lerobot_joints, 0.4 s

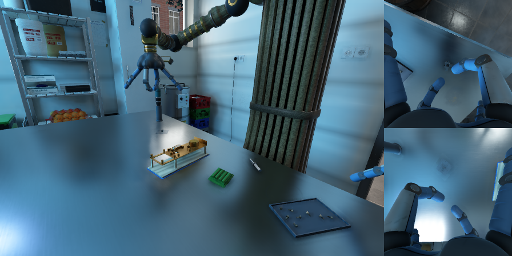R joints 71 67 -98 118 66 -94 5, 560 -334 239, 0 0 -100, 73 68 0, 30, tips 0 -25 163, 146 0 158, 0 24 163, -146 0 158. L joints 92 84 -135 106 67 -50 2, 389 586 51, 0 0 -100, -92 40 0, 31, tips 0 26 163, 145 0 158, 0 -25 162, -145 0 158. Torso joints 472. Base. Camera 945 519 345, -57 -76 -32, -80 60 1
{"right_j1.pos": 71.3, "right_j2.pos": 67.2, "right_j3.pos": -98.1, "right_j4.pos": 118.2, "right_j5.pos": 66.2, "right_j6.pos": -93.7, "right_j7.pos": 4.9, "right_grip.pos": 15, "right_thumb_x.pos": 0.0, "right_thumb_y.pos": -24.9, "right_thumb_z.pos": 162.6, "right_index_x.pos": 145.7, "right_index_y.pos": -0.1, "right_index_z.pos": 157.6, "right_middle_x.pos": 0.2, "right_middle_y.pos": 24.2, "right_middle_z.pos": 162.7, "right_ring_x.pos": -145.6, "right_ring_y.pos": -0.1, "right_ring_z.pos": 157.7, "left_j1.pos": 92.1, "left_j2.pos": 83.7, "left_j3.pos": -134.8, "left_j4.pos": 106.3, "left_j5.pos": 66.6, "left_j6.pos": -50.2, "left_j7.pos": 1.8, "left_grip.pos": 16, "left_thumb_x.pos": 0.0, "left_thumb_y.pos": 25.8, "left_thumb_z.pos": 162.8, "left_index_x.pos": 145.3, "left_index_y.pos": 0.0, "left_index_z.pos": 157.9, "left_middle_x.pos": 0.0, "left_middle_y.pos": -24.9, "left_middle_z.pos": 162.2, "left_ring_x.pos": -145.4, "left_ring_y.pos": 0.0, "left_ring_z.pos": 157.8, "t1.pos": 472.1, "forward.pos": 0.0, "left.pos": 0.0, "turn_left.pos": 0.0}

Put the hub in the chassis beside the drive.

{"right_j1.pos": 71.3, "right_j2.pos": 67.2, "right_j3.pos": -98.1, "right_j4.pos": 118.2, "right_j5.pos": 66.2, "right_j6.pos": -93.7, "right_j7.pos": 4.9, "right_grip.pos": 15, "right_thumb_x.pos": 0.0, "right_thumb_y.pos": -25.1, "right_thumb_z.pos": 162.6, "right_index_x.pos": 145.4, "right_index_y.pos": -0.1, "right_index_z.pos": 158.0, "right_middle_x.pos": 0.2, "right_middle_y.pos": 24.8, "right_middle_z.pos": 162.6, "right_ring_x.pos": -145.3, "right_ring_y.pos": -0.1, "right_ring_z.pos": 158.1, "left_j1.pos": 90.2, "left_j2.pos": 83.2, "left_j3.pos": -136.8, "left_j4.pos": 104.6, "left_j5.pos": 66.3, "left_j6.pos": -47.9, "left_j7.pos": -6.8, "left_grip.pos": 16, "left_thumb_x.pos": 0.0, "left_thumb_y.pos": 25.7, "left_thumb_z.pos": 162.3, "left_index_x.pos": 145.7, "left_index_y.pos": 0.0, "left_index_z.pos": 157.5, "left_middle_x.pos": 0.0, "left_middle_y.pos": -25.6, "left_middle_z.pos": 162.6, "left_ring_x.pos": -145.9, "left_ring_y.pos": 0.0, "left_ring_z.pos": 157.4, "t1.pos": 471.9, "forward.pos": 0.0, "left.pos": -0.1, "turn_left.pos": 0.0}
